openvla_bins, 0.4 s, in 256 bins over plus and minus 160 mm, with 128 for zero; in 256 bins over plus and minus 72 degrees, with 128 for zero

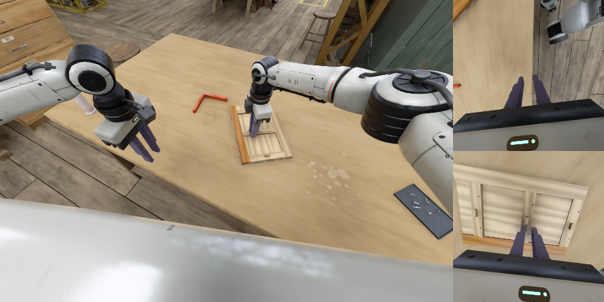R 107 -77 660, 0 55 83, 15 82 -55, 18. L -224 7 488, 0 55 84, -31 79 -52, 26. Base. Camera 544, 0 -55 -84

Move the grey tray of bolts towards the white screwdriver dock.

142 114 94 128 121 117 106 128 128 128 128 128 128 52 128 128 128
